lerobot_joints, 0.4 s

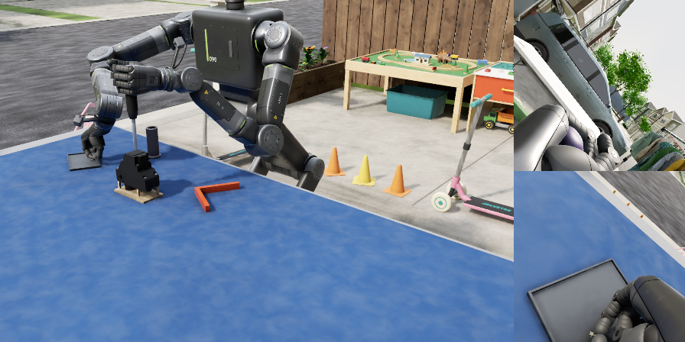R joints 74 26 -93 84 56 -107 150, 489 -196 772, 0 4 -100, 1 -100 -4, 0, tips 18 40 106, 19 53 108, 7 43 69, -10 41 62, -21 40 55. L joints 32 12 -18 114 4 -38 105, 590 83 1128, 59 -80 11, -79 -59 -13, 0, tips 35 -63 103, 20 -36 69, 6 -35 69, -9 -31 64, -22 -33 58. Torso joints 272. Base. Camera 1397 1328 1423, -69 -62 -38, -66 75 0
{"right_j1.pos": 73.7, "right_j2.pos": 25.7, "right_j3.pos": -93.4, "right_j4.pos": 84.3, "right_j5.pos": 56.1, "right_j6.pos": -107.2, "right_j7.pos": 149.7, "right_grip.pos": 0, "right_thumb_x.pos": 17.7, "right_thumb_y.pos": 39.9, "right_thumb_z.pos": 105.9, "right_index_x.pos": 19.0, "right_index_y.pos": 52.8, "right_index_z.pos": 107.7, "right_middle_x.pos": 6.6, "right_middle_y.pos": 43.2, "right_middle_z.pos": 68.7, "right_ring_x.pos": -9.5, "right_ring_y.pos": 40.7, "right_ring_z.pos": 61.9, "right_little_x.pos": -21.1, "right_little_y.pos": 39.9, "right_little_z.pos": 55.4, "left_j1.pos": 31.9, "left_j2.pos": 12.3, "left_j3.pos": -18.2, "left_j4.pos": 114.2, "left_j5.pos": 3.8, "left_j6.pos": -38.1, "left_j7.pos": 104.5, "left_grip.pos": 0, "left_thumb_x.pos": 35.5, "left_thumb_y.pos": -63.3, "left_thumb_z.pos": 103.0, "left_index_x.pos": 19.7, "left_index_y.pos": -36.3, "left_index_z.pos": 69.1, "left_middle_x.pos": 5.8, "left_middle_y.pos": -34.6, "left_middle_z.pos": 69.0, "left_ring_x.pos": -8.8, "left_ring_y.pos": -31.1, "left_ring_z.pos": 64.5, "left_little_x.pos": -22.3, "left_little_y.pos": -32.6, "left_little_z.pos": 58.4, "t1.pos": 271.7, "forward.pos": 0.0, "left.pos": 0.0, "turn_left.pos": 0.0}

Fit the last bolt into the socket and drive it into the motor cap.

{"right_j1.pos": 74.8, "right_j2.pos": 26.5, "right_j3.pos": -92.4, "right_j4.pos": 86.1, "right_j5.pos": 56.9, "right_j6.pos": -108.8, "right_j7.pos": 149.7, "right_grip.pos": 0, "right_thumb_x.pos": 17.8, "right_thumb_y.pos": 40.9, "right_thumb_z.pos": 105.6, "right_index_x.pos": 19.6, "right_index_y.pos": 50.7, "right_index_z.pos": 106.3, "right_middle_x.pos": 6.5, "right_middle_y.pos": 43.3, "right_middle_z.pos": 68.9, "right_ring_x.pos": -9.6, "right_ring_y.pos": 40.7, "right_ring_z.pos": 62.0, "right_little_x.pos": -20.6, "right_little_y.pos": 39.8, "right_little_z.pos": 54.8, "left_j1.pos": 32.6, "left_j2.pos": 12.4, "left_j3.pos": -18.3, "left_j4.pos": 114.4, "left_j5.pos": 4.1, "left_j6.pos": -39.3, "left_j7.pos": 104.4, "left_grip.pos": 0, "left_thumb_x.pos": 34.8, "left_thumb_y.pos": -65.6, "left_thumb_z.pos": 102.3, "left_index_x.pos": 21.0, "left_index_y.pos": -46.4, "left_index_z.pos": 55.1, "left_middle_x.pos": 6.3, "left_middle_y.pos": -43.8, "left_middle_z.pos": 60.2, "left_ring_x.pos": -9.5, "left_ring_y.pos": -41.1, "left_ring_z.pos": 54.5, "left_little_x.pos": -22.2, "left_little_y.pos": -39.7, "left_little_z.pos": 48.4, "t1.pos": 271.8, "forward.pos": 0.0, "left.pos": 0.1, "turn_left.pos": 0.0}
